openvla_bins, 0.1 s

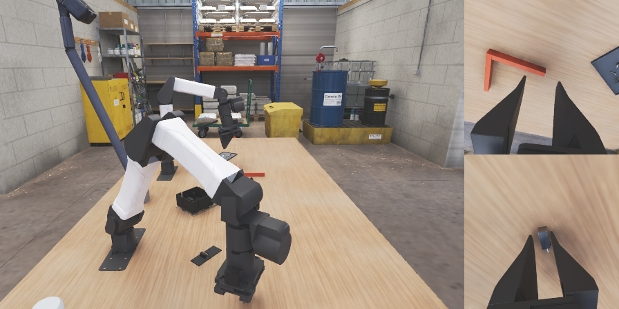R 34 299 645, 1 95 31, 93 11 -36, 24. L -42 -44 1408, 22 92 31, -16 -28 95, 40. Camera 498, -1 -96 -30

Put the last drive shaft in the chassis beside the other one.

128 129 128 128 128 128 80 128 128 128 128 128 128 137
